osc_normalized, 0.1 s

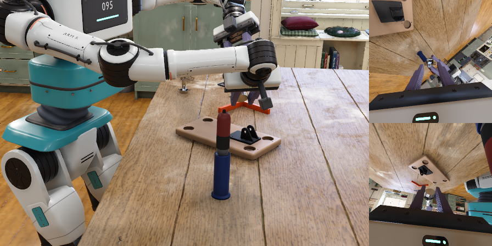R 520 66 201, -40 67 -63, -84 -54 -4, 34. L 483 141 259, 39 -68 -62, 87 6 49, 44. Base. Camera 953 -1105 619, -43 83 -36, 89 46 1

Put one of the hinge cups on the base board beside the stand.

[0.007, 0.004, 0.000, 0.003, 0.019, -0.005, 0.98, 0.000, 0.000, 0.000, 0.000, 0.000, 0.000, 0.31, 0.000, 0.000, 0.000]
